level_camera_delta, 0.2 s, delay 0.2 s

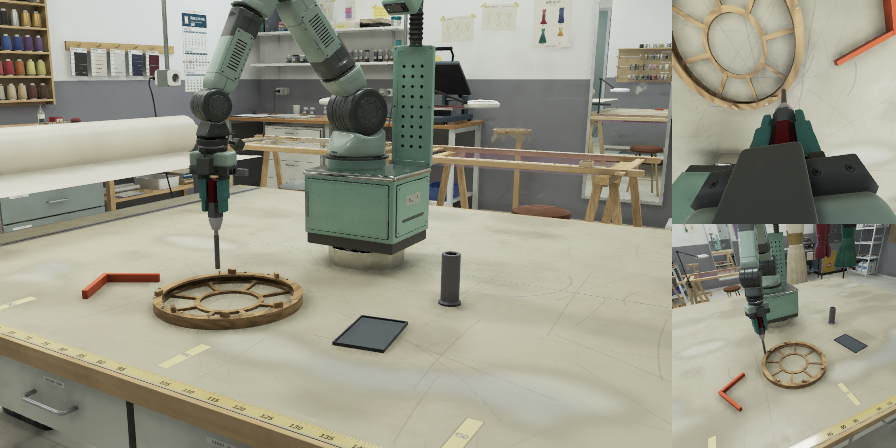R -273 284 1479, 0 100 0, -94 0 34, 32. Camera 465, 0 22 98, 100 0 0

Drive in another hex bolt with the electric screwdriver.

R502503506500500500468
